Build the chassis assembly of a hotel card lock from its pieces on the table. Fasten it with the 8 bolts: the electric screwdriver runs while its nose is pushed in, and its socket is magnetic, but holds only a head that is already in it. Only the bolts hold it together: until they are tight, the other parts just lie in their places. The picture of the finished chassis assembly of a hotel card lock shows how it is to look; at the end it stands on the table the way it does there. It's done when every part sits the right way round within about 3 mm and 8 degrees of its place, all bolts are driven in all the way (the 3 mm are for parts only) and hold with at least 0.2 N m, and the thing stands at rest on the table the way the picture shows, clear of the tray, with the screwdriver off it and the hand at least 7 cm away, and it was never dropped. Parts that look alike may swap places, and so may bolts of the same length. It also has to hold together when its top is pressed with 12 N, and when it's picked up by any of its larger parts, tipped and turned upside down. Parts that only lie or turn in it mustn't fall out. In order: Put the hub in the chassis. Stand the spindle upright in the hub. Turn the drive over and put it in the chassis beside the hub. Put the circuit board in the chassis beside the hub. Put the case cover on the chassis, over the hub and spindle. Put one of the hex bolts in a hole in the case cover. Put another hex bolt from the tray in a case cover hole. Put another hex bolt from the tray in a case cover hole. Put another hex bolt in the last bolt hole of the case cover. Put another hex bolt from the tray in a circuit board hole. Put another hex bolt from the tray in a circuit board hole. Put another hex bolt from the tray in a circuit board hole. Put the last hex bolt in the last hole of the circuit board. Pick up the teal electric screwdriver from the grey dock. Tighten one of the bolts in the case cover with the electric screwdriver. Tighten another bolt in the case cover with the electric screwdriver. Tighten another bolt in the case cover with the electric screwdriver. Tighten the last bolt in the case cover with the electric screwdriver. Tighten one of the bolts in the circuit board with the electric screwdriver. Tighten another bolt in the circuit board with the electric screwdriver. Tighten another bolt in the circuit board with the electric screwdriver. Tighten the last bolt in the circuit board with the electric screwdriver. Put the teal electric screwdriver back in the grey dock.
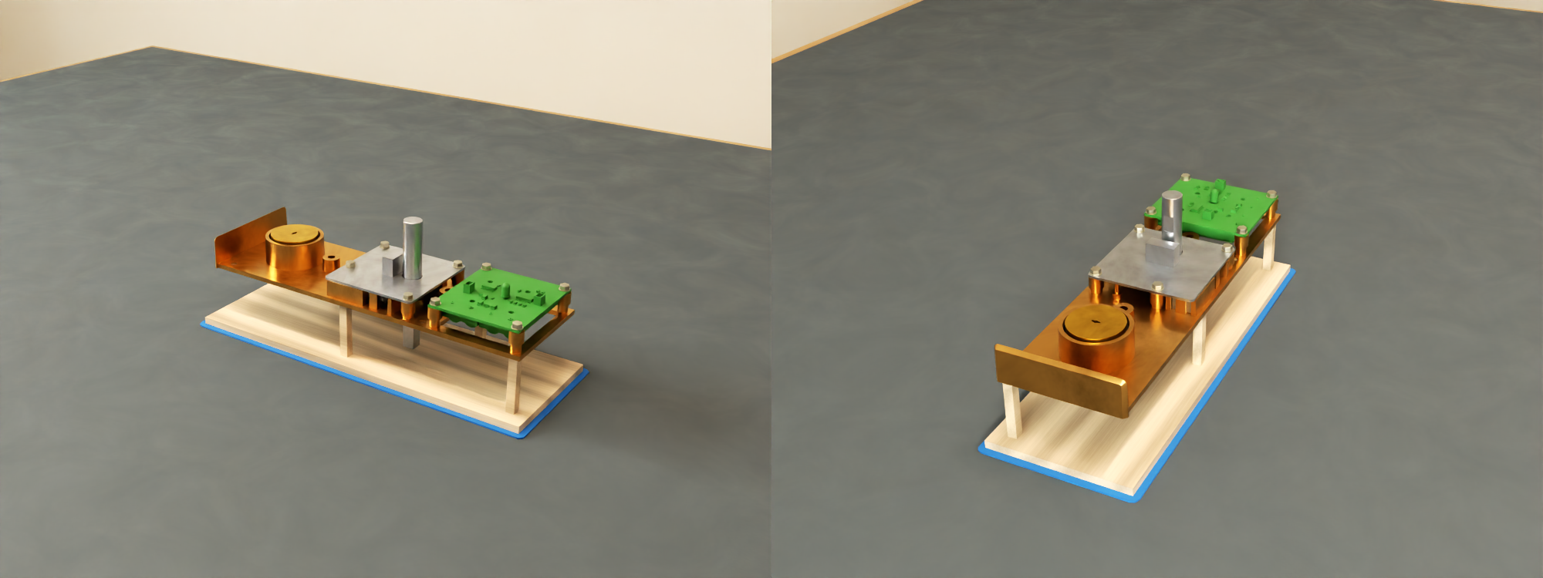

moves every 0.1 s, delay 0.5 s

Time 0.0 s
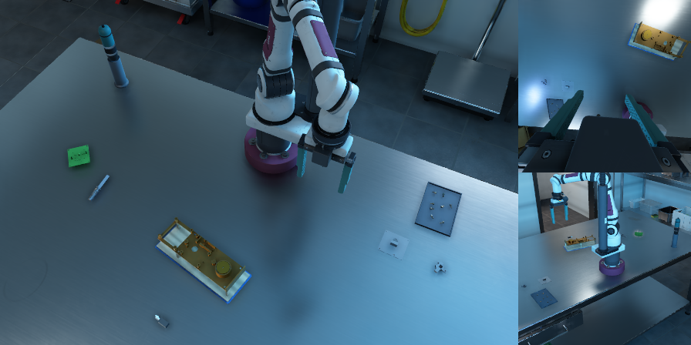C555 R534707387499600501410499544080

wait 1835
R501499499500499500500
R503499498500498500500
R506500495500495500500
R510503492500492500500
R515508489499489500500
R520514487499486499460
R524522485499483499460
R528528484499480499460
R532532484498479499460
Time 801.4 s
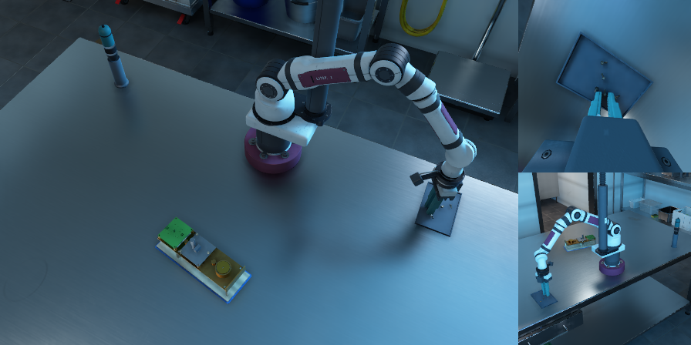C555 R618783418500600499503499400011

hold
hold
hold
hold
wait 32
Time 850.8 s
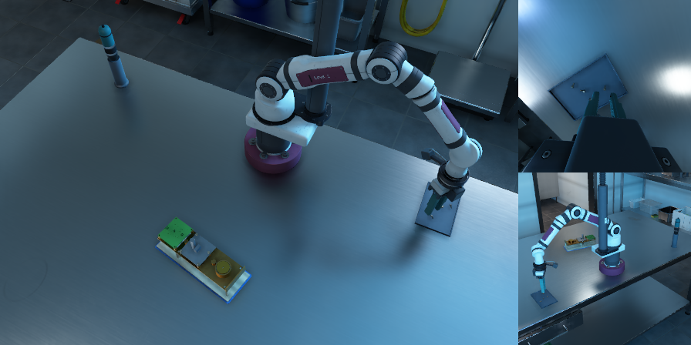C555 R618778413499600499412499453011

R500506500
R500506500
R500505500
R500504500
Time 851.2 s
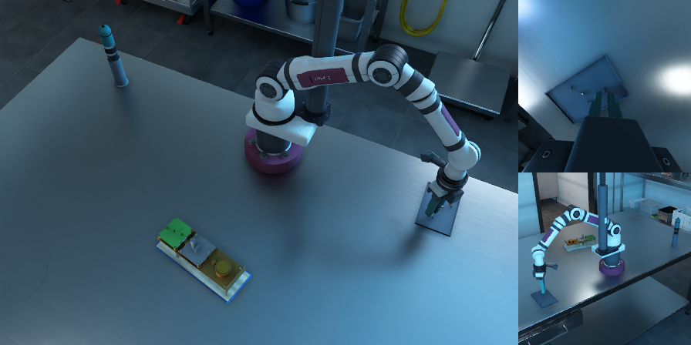C555 R618780412499600500412499453011

hold
R500501500500500500489
hold
hold
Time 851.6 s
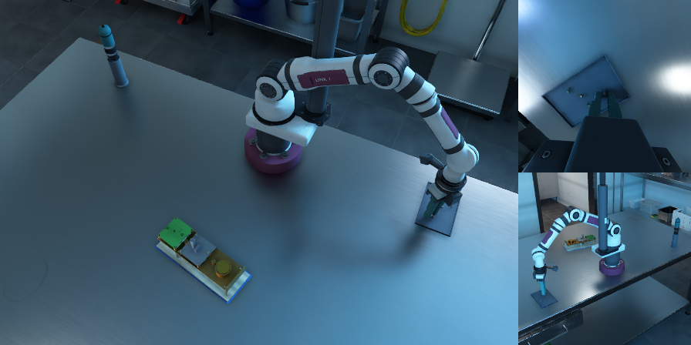C555 R618782412499600500411499454011

hold
hold
hold
hold
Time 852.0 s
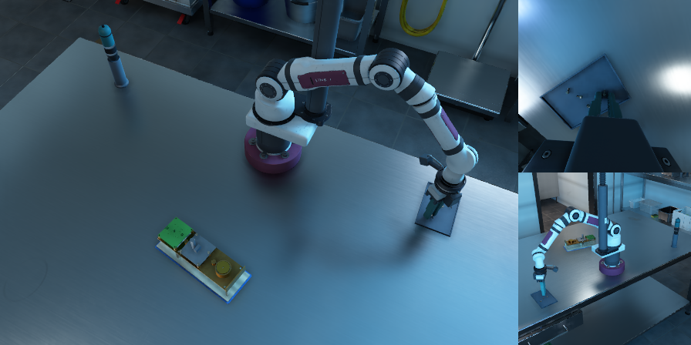C555 R618783412499600500411499454006

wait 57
R500500500
R500498500
R499494499500501500500
R497491496501502500500
R491489487503505499500
R485488477505509499500
R478489469507514498500
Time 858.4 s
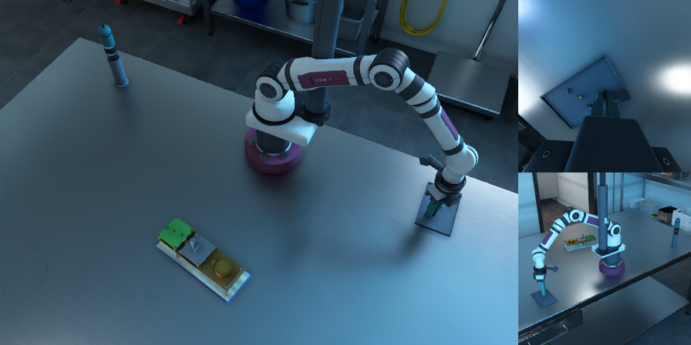C555 R618782412499600500411499454006

R472491463508517497500
R467493461508518497500
R464495461509519497500
R462495463509519497500
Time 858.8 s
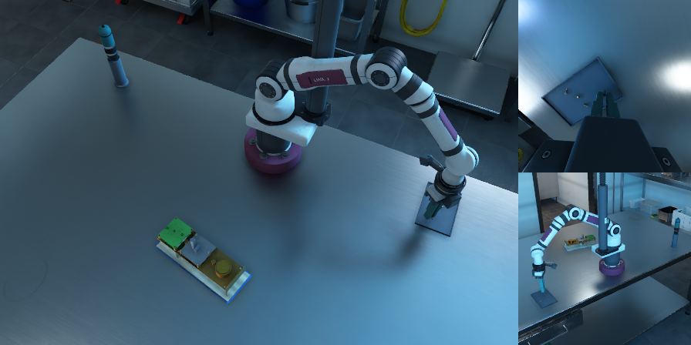C555 R615778407500600504408502461006

R461494464509519497500
R460493466508519496500
R459493468508519496500
R457493471508519496500
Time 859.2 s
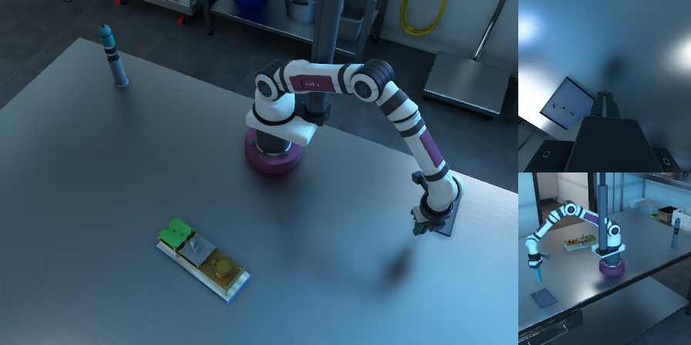C555 R600775389509598517401511490006

R456492474509519496500
R455492477508518495500
R455493479508518495500
R453494481508518494500
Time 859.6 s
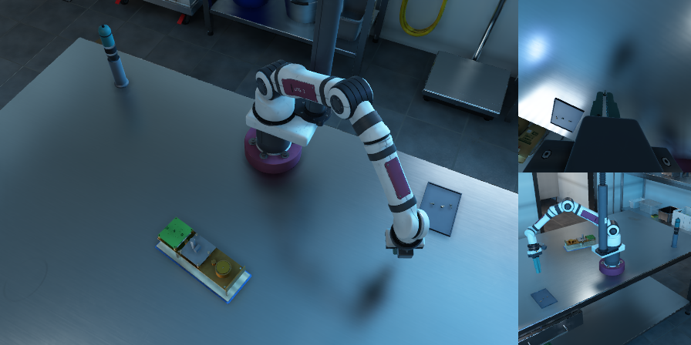C555 R585772376519595524402516515006

R451494481508518494500
R451493483508518494500
R451493486508518494500
R452493489508518493500
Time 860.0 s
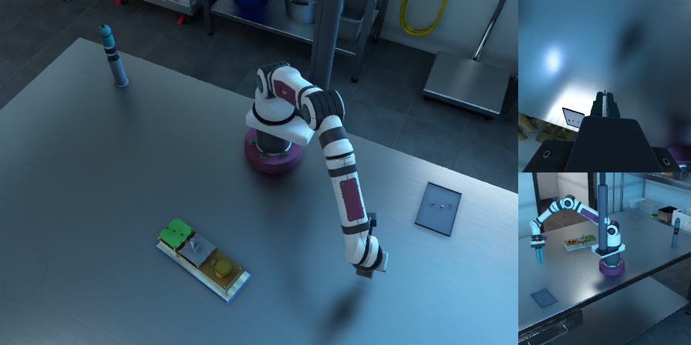C555 R564769365536589529413520546006

R452493490507518493500
R451494493507518493500
R450494496507517493500
R450493498507517492500
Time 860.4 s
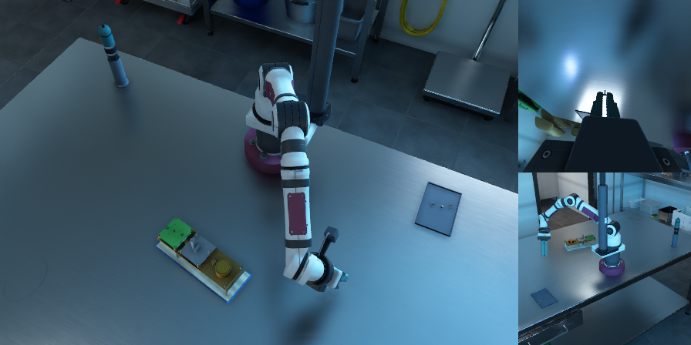C555 R546766358550582528428521566006

R450492500507517492500
R450492503506517491500
R450493506506517491500
R451493507505517491500
